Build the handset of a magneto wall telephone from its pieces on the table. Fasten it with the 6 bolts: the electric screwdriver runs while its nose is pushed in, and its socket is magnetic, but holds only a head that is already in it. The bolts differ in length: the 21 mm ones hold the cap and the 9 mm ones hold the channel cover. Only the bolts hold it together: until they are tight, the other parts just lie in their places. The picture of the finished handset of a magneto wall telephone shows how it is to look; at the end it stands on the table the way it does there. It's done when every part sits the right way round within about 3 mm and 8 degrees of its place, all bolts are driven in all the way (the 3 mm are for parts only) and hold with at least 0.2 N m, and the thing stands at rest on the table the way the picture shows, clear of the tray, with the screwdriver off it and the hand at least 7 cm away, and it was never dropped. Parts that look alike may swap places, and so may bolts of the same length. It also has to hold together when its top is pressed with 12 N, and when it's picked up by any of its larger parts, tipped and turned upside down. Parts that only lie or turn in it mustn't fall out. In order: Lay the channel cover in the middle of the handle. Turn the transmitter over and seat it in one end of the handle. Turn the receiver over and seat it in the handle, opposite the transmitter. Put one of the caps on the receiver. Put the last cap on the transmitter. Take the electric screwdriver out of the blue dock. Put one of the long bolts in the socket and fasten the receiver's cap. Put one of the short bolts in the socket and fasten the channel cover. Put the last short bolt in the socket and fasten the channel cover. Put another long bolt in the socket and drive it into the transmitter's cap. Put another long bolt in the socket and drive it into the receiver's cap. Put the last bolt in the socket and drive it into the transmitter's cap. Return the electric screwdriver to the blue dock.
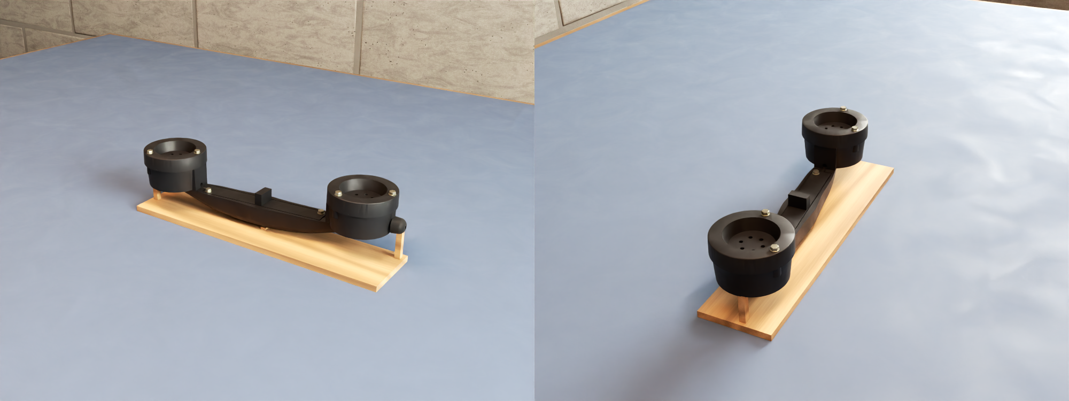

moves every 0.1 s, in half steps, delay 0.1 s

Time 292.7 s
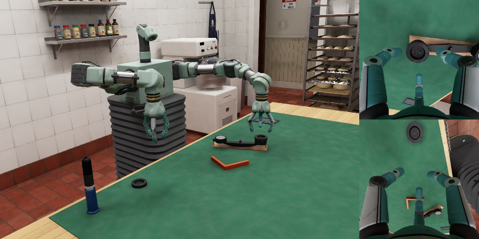C517 R470615574500600501508499600048t500457650i523513648m477513648e401545577 L601635645500600500405500469080t500548647i542476647m459476647e573566711

R431594455498514500500t500488498i524514499m477514499
R433592457500514500500t500501499i506504499m494504499
R438584462500514500500t500493499i509505499m491505499
R445576468500512500500t500497499i504502499m496502499e465554507
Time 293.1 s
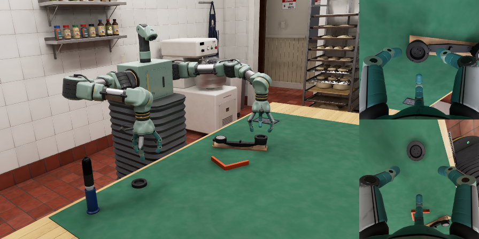C517 R459631566500600501516499599088t500448647i545526647m455526647e391558576 L601635645500600500405500469080t500548647i542476647m459476647e573566711

R454562474498510500500t500495500i505503500m495503500
R463550481498508500500
R476530487
R487514496
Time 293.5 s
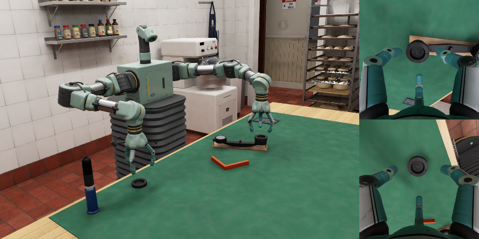C517 R451642562500600501522499598099t500442647i550529647m450529647e385566578 L601635645500600500405500469080t500548647i542476647m459476647e573566711

hold
hold
hold
hold
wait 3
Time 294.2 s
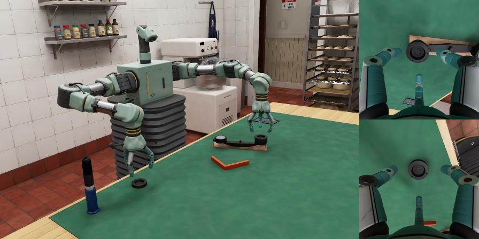C517 R450644561500600500522500597100t500442647i550529647m450529647e384566578 L601635645500600500405500469080t500548647i542476647m459476647e573566711

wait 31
Rt500503500i499500500m501499500
R502510502500516500500t500504500i496498500m504498500
R505532503500536500500t500505500
R505556503500548500500m504498500
R505572503500548500500i496498500m504498500
R502572502498534498500
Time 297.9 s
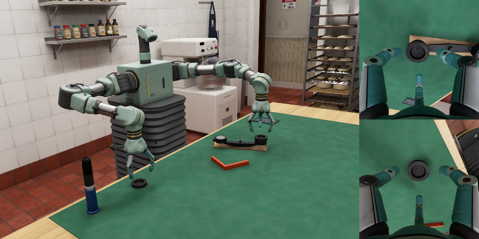C517 R451648561500600501537500593092t500447647i547527647m453527647e386568578 L601635645500600500405500469080t500548647i542476647m459476647e573566711

R502562500t500498500i499499500m501499500
R500540500t500505500i492495499m508495499
Rt500511499i485491498m515491498
R500504502500500500500t500515499i482489497m519489497
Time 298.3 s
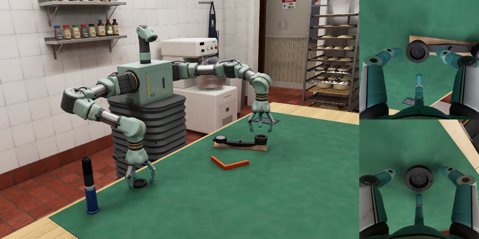C517 R451660561500600500550500586086t500447647i544525647m457525647e388571576 L601635645500600500405500469080t500548647i542476647m459476647e573566711

Rt500519496i479487494m522487494
Rt500517496i481490494m519489494
Rt500518496i479489494m520489494
hold
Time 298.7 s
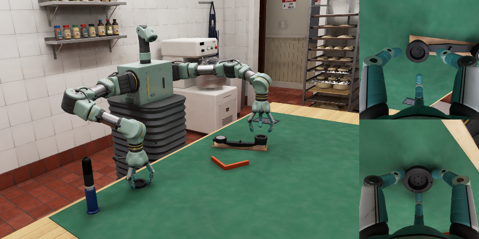C517 R451661561500600500550500586060t500459646i533518645m468518645e389572576 L601635645500600500405500469080t500548647i542476647m459476647e573566711

hold
Rm520489493
Ri480489493
hold
Rt500516496
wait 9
R498488502 L499490504500498500500
R496468503 L497474507500492500500
R499440504m521489493 L492454517500482500500
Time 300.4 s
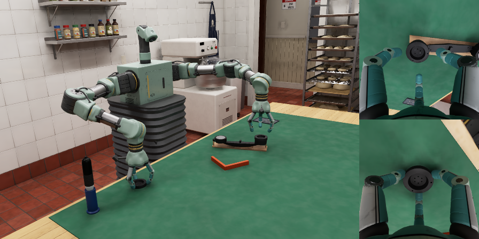C517 R451660561500600500550500586059t500460646i532518646m468518646e389572576 L601635645500600500405500469080t500548647i542476647m459476647e573566711

R501412508500498500500 L484440541500470500500
R515396520500490500500e496466503 L474434568500462500500
R538396541500480500500i479489493 L463434592500456500500
R562408564500468500500 L457434605500452500500
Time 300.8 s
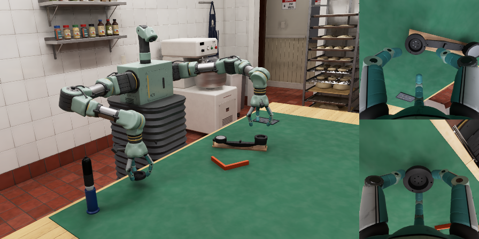C517 R451649562500600500549500587059t500460646i532518646m469518646e386569577 L598627650500600500410500456080t500548647i542476647m459476647e575560717

R578432580500460500500 L455436610500450502500
R588450588500456502500e588460479 L455434610500450502500
R592464592500456500500 L455432608500450502500
R594474593500454500500 L455430608500450502500
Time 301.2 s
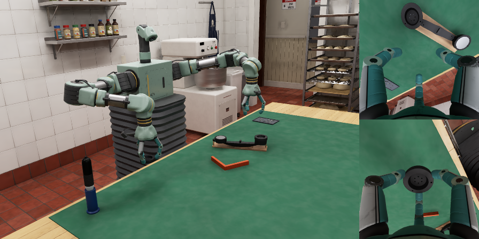C517 R463636573500600500530500595059t500460646i532518646m468518646e394562575 L592616668500600499426500433080t500548647i542476647m459476647e578553738

R596480593500454500500 L457430605500452502500
R599488595500454500500m521489493 L458434601500454502500
R599494595500454500500e635478499 L463442590502460502500
R599498597502454500500 L467452578502466502500
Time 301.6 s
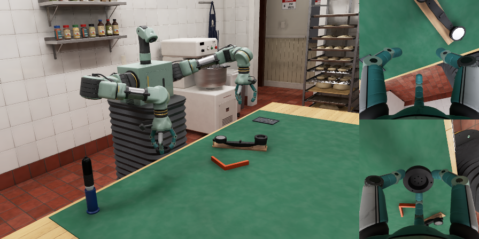C517 R479633588500600500504500600059t500460646i532518646m468518646e413557573 L584605685500600499448499415080t500548647i542476647m458476647e577549756

R597496595502454500500 L473460565502472500500
R597496595502456500500 L479470550500480500500
R596496593500456498500 L486482530500488500500
R598498593500456498500i479490493 L492490513
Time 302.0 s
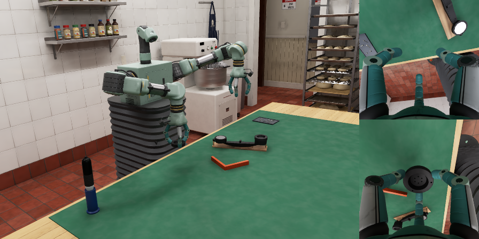C517 R496632604499600500478500597059t500460646i532518646m469518646e436554574 L580598697500600499464500407080t500548647i542476647m458476647e574547767

R598500593500454498500
R598504591502454500500e627498554
R594504593502454498500
R588504590502456498500
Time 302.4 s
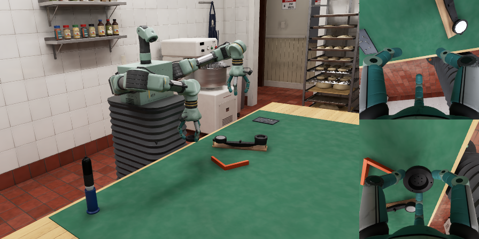C517 R513633619499600500453500588059t500460646i532519646m468519646e458554581 L579597699500600499466499406080t500548647i542476647m458476647e574547768

R579504584500460498500
R569504569500466498500
R554502555500472498500
R538500541502480498500m521489492
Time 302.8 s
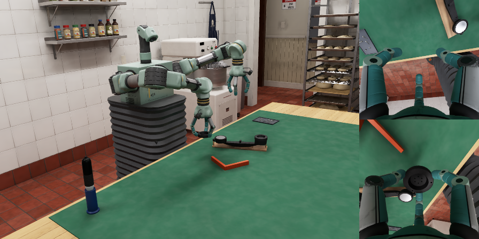C517 R528634633500600500433500574059t500460646i532519646m468519646e475554592 L579597699500600499466500406080t500548647i542476647m458476647e574547768

hold
R506498511500496500500
R498498502
R496498501500500500500
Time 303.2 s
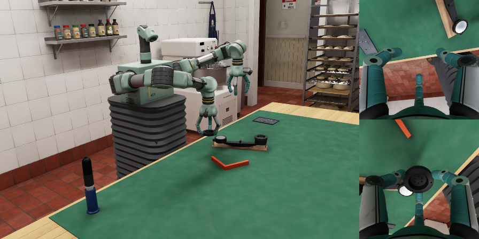C517 R533634639500600500427500568059t500460646i532519646m468519646e480554596 L579597699500600499466499406080t500548647i542476647m458476647e574547768

hold
hold
hold
hold
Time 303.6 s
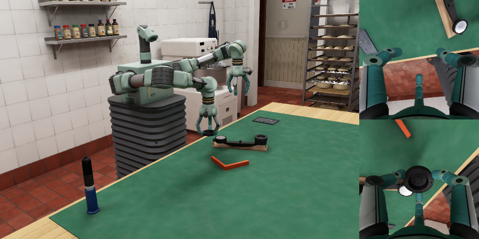C517 R533634639500600500427500568059t500460646i532519646m468519646e481554596 L579597699500600499466499406080t500548647i542476647m458476647e574547768

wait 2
B500508500
B500521500
B500536499
B499546499
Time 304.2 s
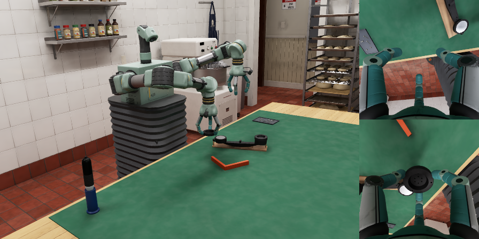C517 R534634640500600501427500568059t500460646i532519646m468519646e483554599 L580596700500600500466500406080t500548647i542476647m458476647e576547771

B499548500
B499542500
B500528500
Rm522490492
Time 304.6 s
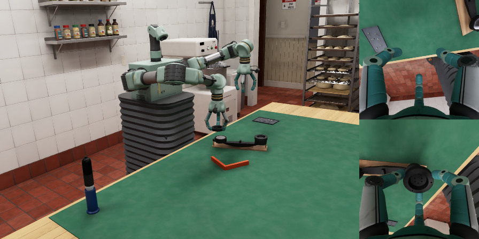C517 R547634657499600500427500568059t500460646i532519646m468519646e494554613 L594598716499600499466499406080t500548647i542476647m458476647e587547785

Ri479489492
hold
Rm521489492
hold
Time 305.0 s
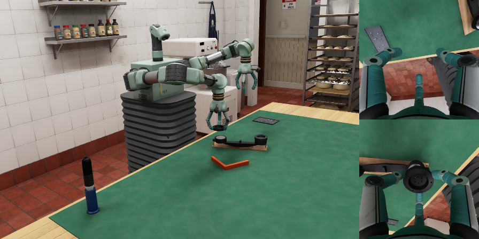C517 R547634656500600501427500568059t500460646i532519646m469519646e495554614 L593597715500600500465500406080t500548647i542476647m458476647e589546786

hold
hold
hold
hold
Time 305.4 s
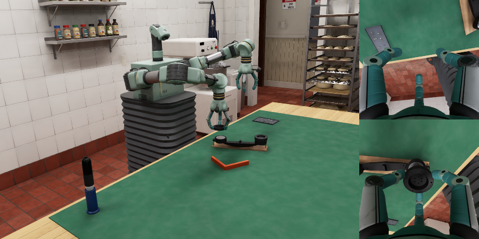C517 R548634658500600500427500568059t500460646i532519646m469519646e496554615 L595597718500600499466499406080t500548647i542476647m458476647e589547787

hold
hold
hold
Rt500515497
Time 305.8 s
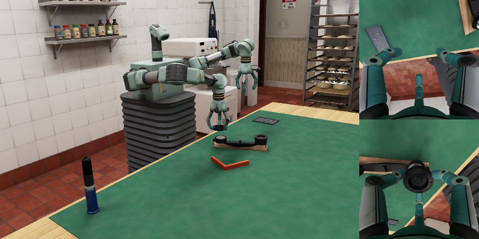C517 R548634657500600501427500568059t500460646i532519646m469519646e495554615 L594597717500600500465500406080t500548647i542476647m458476647e589547787

hold
hold
hold
hold
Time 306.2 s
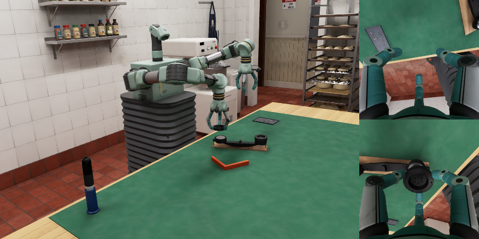C517 R548634657500600500427500568059t500460646i532519646m469519646e495554615 L594597717500600499466499406080t500548647i542476647m458476647e589547787

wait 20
Ri479490492
hold
hold
hold
hold
hold
hold
hold
hold
R498506500
R502522500
R506540501
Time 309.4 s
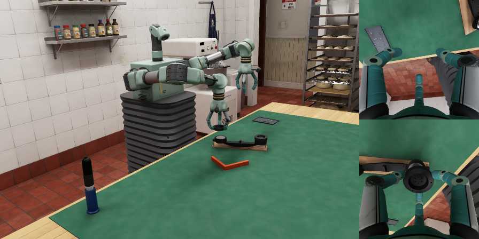C517 R548634657500600500427500568059t500460646i532519646m469519646e495555615 L594597717500600499466499406080t500548647i542476647m458476647e589547787

R508550503
R507550503
R504544501
R502530500
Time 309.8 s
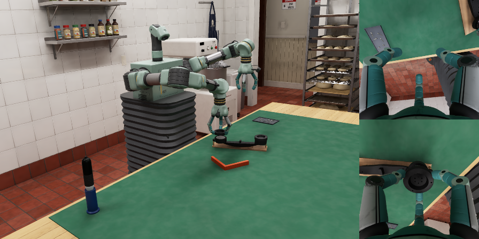C517 R549642658500600501427499568059t500460646i532519646m469519646e498560616 L594597717500600499466499406080t500548647i542476647m458476647e589547787

hold
hold
hold
hold
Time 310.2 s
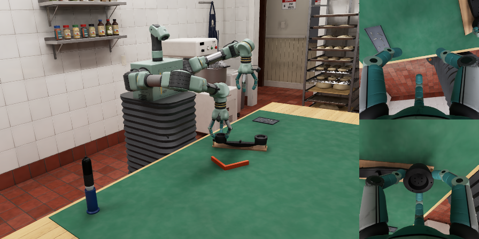C517 R550646658500600500427500568059t500461646i532519646m469519646e499563616 L594597717500600499466499406080t500548647i542476647m458476647e589547787

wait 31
R496496499
R494496499
hold
hold
hold
hold
hold
hold
hold
hold
hold
hold
hold
R496498499
R496500499
hold
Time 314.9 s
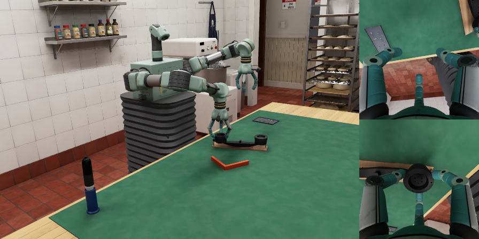C517 R550646657500600500427500568059t500460646i532519646m469519646e498563616 L594597717500600499466499406080t500548647i542476647m458476647e589547787

R496502501
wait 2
Rm522489492
Ri480490493
hold
R498500500
hold
